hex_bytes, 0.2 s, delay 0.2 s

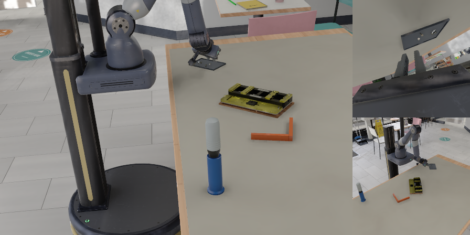R 101 694 1980, 25 63 74, -87 -19 45, 17. Base. Camera 763, -4 44 90, 100 8 0

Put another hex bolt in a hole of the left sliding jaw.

7E98999228877ED743D82800800800
